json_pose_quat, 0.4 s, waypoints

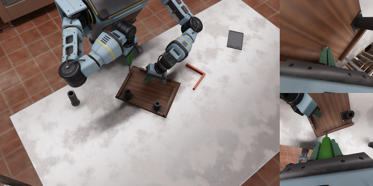R 334 -112 946, 3 2 -100, 40 -92 0, 33. L 422 -51 790, -28 -41 -87, -51 -70 49, 2. Base. Camera 986 -524 1961, -39 29 -88, 59 81 1
{"right": {"position": [0.334, -0.112, 0.946], "rotation": [0.006, -0.979, -0.202, -0.018], "gripper": 0.033}, "left": {"position": [0.422, -0.051, 0.790], "rotation": [0.245, 0.920, -0.297, -0.073], "gripper": 0.002}, "base": [0.000, 0.000, 0.000]}

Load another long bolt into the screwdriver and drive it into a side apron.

{"right": {"position": [0.343, -0.107, 0.950], "rotation": [0.002, -0.979, -0.203, 0.009], "gripper": 0.000}, "left": {"position": [0.423, -0.047, 0.770], "rotation": [0.232, 0.924, -0.294, -0.073], "gripper": 0.000}}
